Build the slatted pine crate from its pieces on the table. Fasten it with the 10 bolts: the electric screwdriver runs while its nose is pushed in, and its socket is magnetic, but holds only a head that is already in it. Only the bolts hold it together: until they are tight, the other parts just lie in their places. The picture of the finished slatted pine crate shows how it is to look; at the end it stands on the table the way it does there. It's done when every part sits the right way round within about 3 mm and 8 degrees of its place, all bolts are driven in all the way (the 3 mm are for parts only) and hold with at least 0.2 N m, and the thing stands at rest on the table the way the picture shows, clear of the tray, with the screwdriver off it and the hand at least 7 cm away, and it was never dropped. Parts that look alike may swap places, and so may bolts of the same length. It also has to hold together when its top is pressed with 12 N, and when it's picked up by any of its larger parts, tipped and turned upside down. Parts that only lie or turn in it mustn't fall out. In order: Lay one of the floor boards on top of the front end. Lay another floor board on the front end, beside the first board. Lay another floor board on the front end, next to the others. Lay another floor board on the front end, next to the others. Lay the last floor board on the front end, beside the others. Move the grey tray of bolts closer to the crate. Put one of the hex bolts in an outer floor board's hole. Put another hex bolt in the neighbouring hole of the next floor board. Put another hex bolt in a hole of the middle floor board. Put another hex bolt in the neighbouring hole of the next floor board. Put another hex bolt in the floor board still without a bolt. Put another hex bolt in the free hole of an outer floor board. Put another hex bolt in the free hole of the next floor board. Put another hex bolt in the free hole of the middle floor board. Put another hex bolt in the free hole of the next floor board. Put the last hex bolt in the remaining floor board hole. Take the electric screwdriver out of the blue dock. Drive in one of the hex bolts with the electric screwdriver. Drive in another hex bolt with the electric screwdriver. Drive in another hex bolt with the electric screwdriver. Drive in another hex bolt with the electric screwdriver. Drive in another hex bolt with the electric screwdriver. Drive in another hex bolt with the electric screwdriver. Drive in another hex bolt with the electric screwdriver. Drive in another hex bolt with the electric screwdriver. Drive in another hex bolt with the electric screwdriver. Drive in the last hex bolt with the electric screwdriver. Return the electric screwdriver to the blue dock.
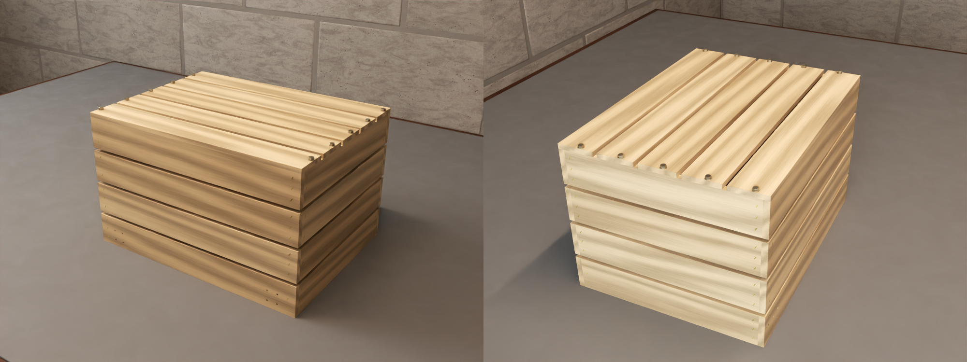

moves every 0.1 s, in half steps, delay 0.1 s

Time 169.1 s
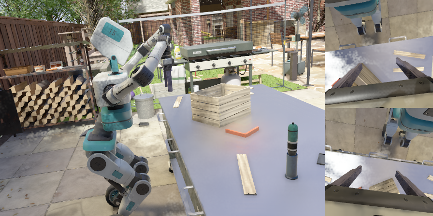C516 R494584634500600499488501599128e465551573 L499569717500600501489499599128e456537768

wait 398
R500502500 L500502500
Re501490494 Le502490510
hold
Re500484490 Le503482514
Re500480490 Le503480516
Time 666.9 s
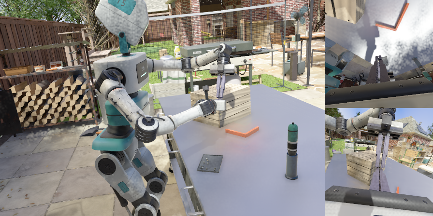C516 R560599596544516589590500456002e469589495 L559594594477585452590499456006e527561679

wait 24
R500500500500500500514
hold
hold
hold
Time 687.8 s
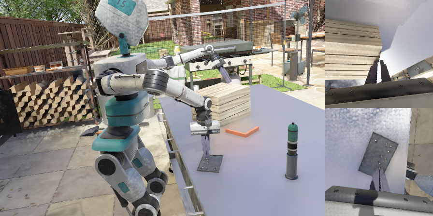C516 R529650539501600500400501506002e483545494 L600601708544585470558499582012e497560728

hold
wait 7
R500490500 L499494496
R500470502502496500500 L498478492500502502500
R507456511507484494500 L492466471502510502500
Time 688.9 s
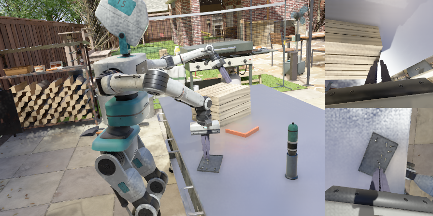C516 R529649539501600500400501506002e483544494 L599601708543585470558499582012e498560728

R512454524514466489500 L478472439505522503500
R517460531519452483500 L471482416507532503500
R518470533520448481500 L467488407507534505500
R518476535520448479500 L466490405505536505500
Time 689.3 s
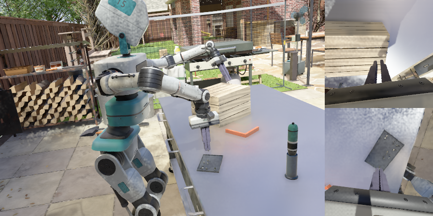C516 R532639543507599510402509483002e478542489 L595595696537587467570497572012e500559726

R518478535520448477500 L466490405505536505500
R518476533517448476500 L467490407505536505500
R516474533516450472500 L466488405503536503500
R516474535516452470500 L468488405501536504500
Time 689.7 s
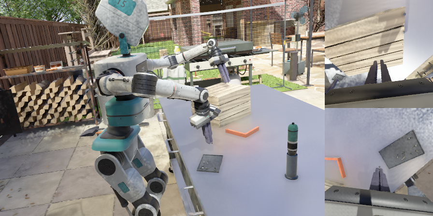C516 R536633551517594531423532445002e471546484 L587593672523590463588497547012e507559720

R518474533513452468500 L468490405501536504500
R520474533513454464500 L468490405498536502500
R518474533512454462500 L466490405498538502500
R516472533510456461500 L467490407498536502500
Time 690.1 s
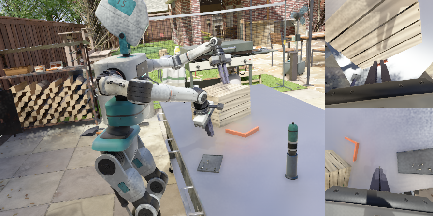C516 R540628558525585546452552429002e468549481 L581590654512590459597499525012e512559713

R517472531509458459500 L467490407497536503500
R517472531509460457500 L467488407494536501500
R518472533508462455500 L466486405494536501500
R518472533506462454500 L466486405494536501500
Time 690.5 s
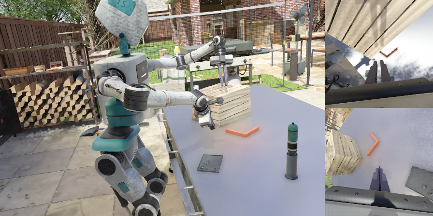C516 R544622565532573561495565424002e465555480 L573588633498589455600500497012e520559702

R517472531506464452500 L466488405492536502500
R517470531505468450500 L467494407490534500500
R515470531505470448500 L468498411492530500500
R516470533504472446500 L470508423494524501500
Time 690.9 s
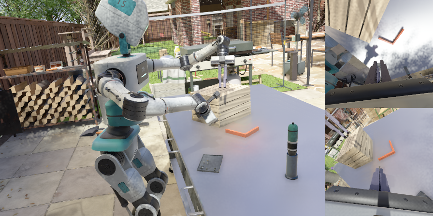C516 R548615573539555574544560433002e462565480 L565586609483587453594500467012e527558685

R515470531502476446500 L476520438494518501500
R515470531502478444500 L483526459496510499500
R517470531501480442500 L488526476
R518470535501482442500 L493518487
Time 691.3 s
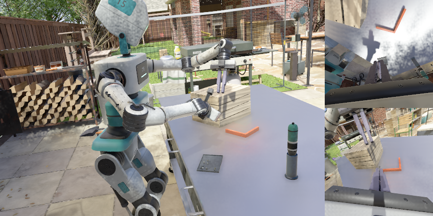C516 R552608580543536583576536445002e461577483 L560590597478585453590499456012e527561679

R519468539501484442500
R523472548500488453500
R529478555499492469500
R526484552500496484500
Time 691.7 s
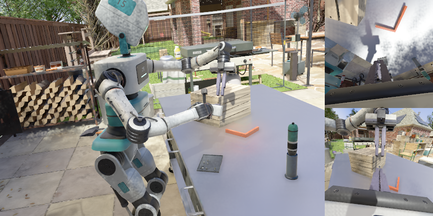C516 R556602588544520588589507454002e463587488 L559591596478585452590499456012e527561679

R519490539e529500520
R511496522500500498500
hold
hold
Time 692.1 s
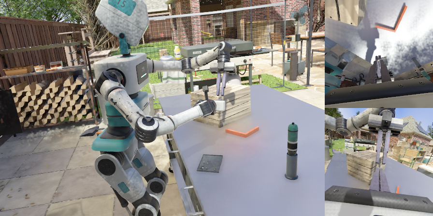C516 R560600596544516589590500456002e469589494 L560591596478585452590499456012e527561679

hold
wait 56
L498504498
L497510495
L496514491
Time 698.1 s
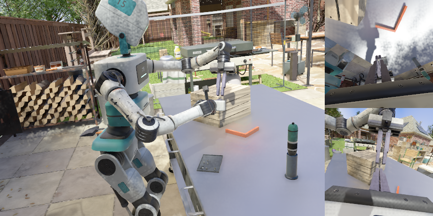C516 R560600596544516589590500456002e469589494 L559592596478585452590499456012e527562679

L496514491
L496510493
hold
hold
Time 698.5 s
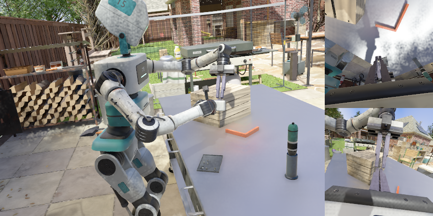C516 R560600596544516589590500456002e469589494 L558594594478585452590499456012e527563679

L500500500500500500488
hold
hold
hold
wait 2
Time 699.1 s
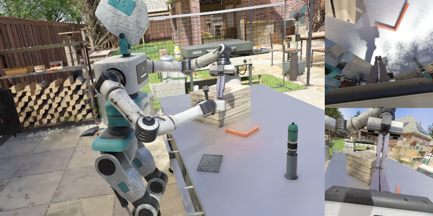C516 R560600596544516589590500456002e469589494 L558595594478585452590499456006e527563679

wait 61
R500500500500500500514
hold
hold
hold
hold
R493500489 L503486503
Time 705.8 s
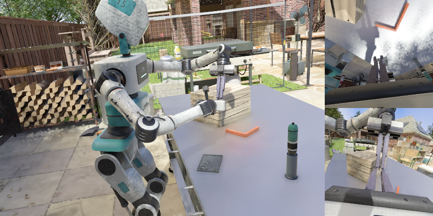C516 R560600596544516589590500456016e469589494 L558595594478585452590499456006e527563679

R486504472 L504470507500498500500
R477514452487498497500 L515468529502488500500
R473526436470494494500 L528478561506476501500
R473534432458490495500 L537488584508470500500
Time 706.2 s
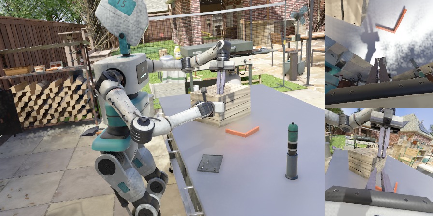C516 R556602588543522588590495457016e465588490 L561589599481586452593499462006e527561680

R473542432450488495493 L541496591508466500500
R475542432445486494500 L543498591508464500500
R475542432445482494500 L543500591508466500500
R475542432448480495500 L543500591506466499500
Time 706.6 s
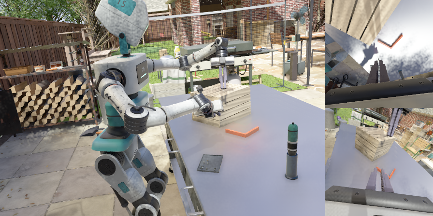C516 R550612572536555575593474475007e462572481 L571588622495589454600501491006e523558696

R474542430449478499500 L543500591504464499500
R472540430449476501500e512460497 L543500591503464497500
R474540430449474501500 L545498590503464497500
R474538428449472503500 L543498593503464497500
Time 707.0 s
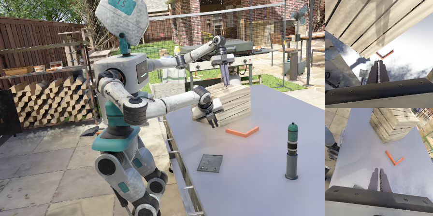C516 R545619558526578557595469499007e463566480 L580588639507590457599500515006e518557705

R472538428450472507500 L543500593502464498500
R470536431453470509500 L543500591500464498500
R470536431455468510500 L543498591500464498500
R472540428456468512500 L543496591497462497500
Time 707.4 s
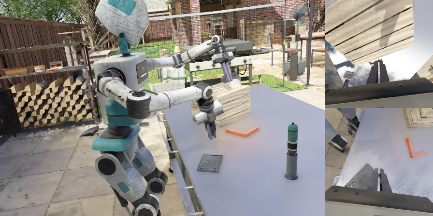C516 R538628543512595529593478531007e466561481 L589588660520590461591498542006e513556712

R474542430458470513500 L543496591497464495500
R480548445468476511500 L543498593495464495500
R486554464479484507500 L543496593495464495500
R492548481489492505500 L540502587495466495500
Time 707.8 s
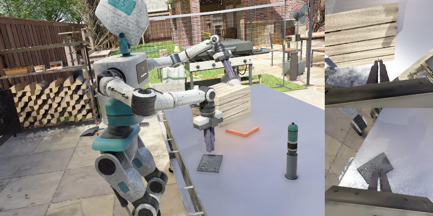C516 R533638529501600504585497552007e471560484 L599587680533588465576498565006e509556718

R497536495494496501500 L537512582495468495500
R498522500498498500500 L529528565495474497500
L518540545498484498500
L509542523500492498500
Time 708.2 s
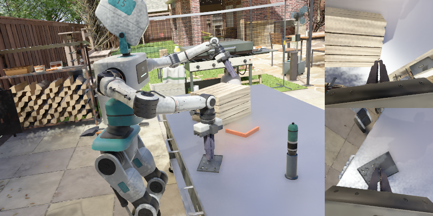C516 R532645528499600500584501555007e472563485 L606592697542585469559499581006e507557720

L504534507
L500520502
L500508500500500500500
hold
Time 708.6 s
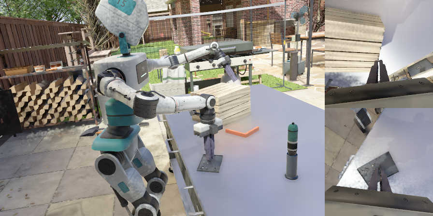C516 R532645528499600500584501555007e472563485 L607597699543585470558499581006e505559721

hold
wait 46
L502504500
L504508499500498498500
L502510498
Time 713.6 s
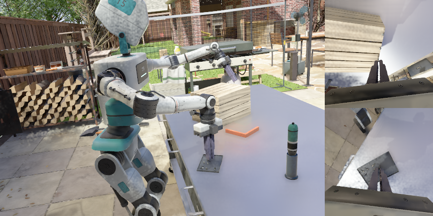C516 R532645528499600500584501555007e472563485 L607598698543585470558499581006e506559721

L500510500
L500508502
L500508500
L500510500
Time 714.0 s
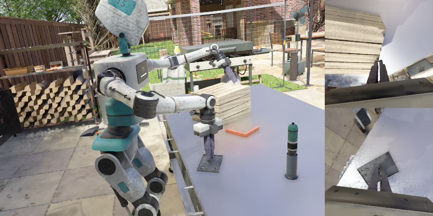C516 R532645528499600500584501555007e472563485 L607600698544585470557499582006e505560721

L500510500
L500510500
L500510500
L500514500
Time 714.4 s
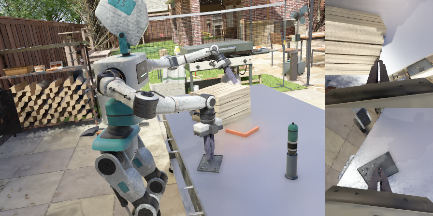C516 R532645528499600500584501555007e472563485 L607601698545584470557499582006e505561722

L498514498
L498514500
hold
L500514502
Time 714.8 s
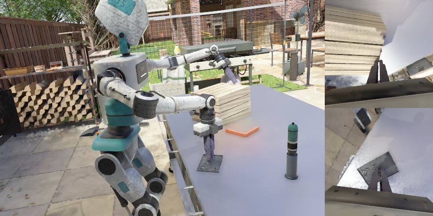C516 R532645528499600500584500555007e472563485 L607601698545584470557498582006e504561722

hold
hold
L500514500
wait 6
Le503514495
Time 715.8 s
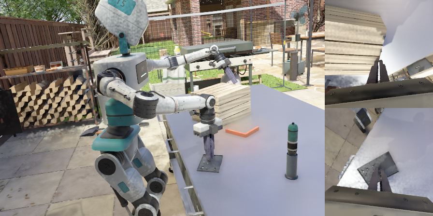C516 R532645528499600500584500555007e472563485 L607601698545584470557499582006e504561722

Re502494500
hold
hold
hold
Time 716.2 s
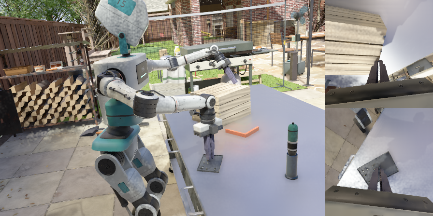C516 R532645528499600500584500555007e472562485 L607601698545584470557499582006e504562721

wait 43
R502508500500498500500
R502518502500492500500 L500510500
R502520502500492500500
R502516500500496500500
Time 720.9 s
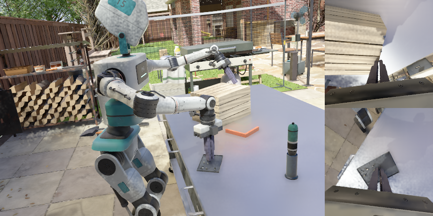C516 R532646528499600500582501557007e472563485 L607601698545584470557499582006e505562721

R500514500
R500512500
R500508500
hold
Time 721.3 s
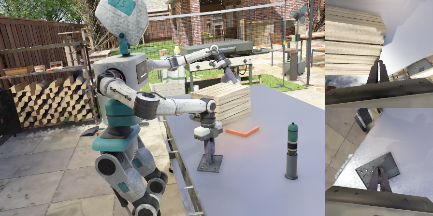C516 R532649528499600500581500559007e472564486 L607601698545584470557499582006e505562721

hold
R500508500500500500493 L500510500500502502514
L500510500500502502506
R500508500 L500510500500500502500
